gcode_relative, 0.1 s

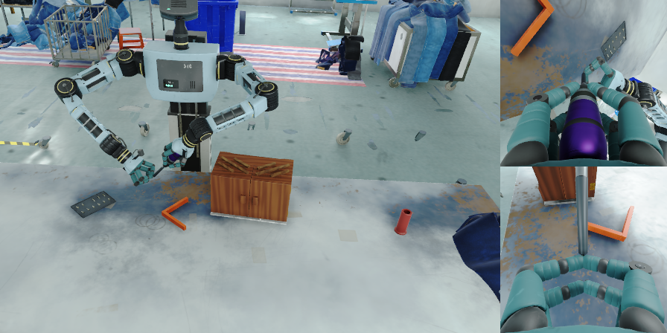R 434 -86 835, 20 74 -64, 96 -26 0, 0, tips 19 -5 108, 19 4 109, -19 5 107, -19 -5 107. L 454 -4 953, -17 -61 -77, 18 -79 59, 10, tips 18 13 130, 19 -13 130, -19 -8 129, -19 7 130. Base. Camera 1777 289 1832, -83 2 -56, -1 100 5

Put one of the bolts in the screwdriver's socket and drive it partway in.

T1 G91 G1 X0.0 Y0.0 Z0.0 A0.0 B0.0 C0.0 S0.1
T1 M100 (index) 0.0 0.0 -1.4
T2 G91 G1 X-0.1 Y-0.2 Z0.5 A0.1 B1.1 C1.3 S0.0
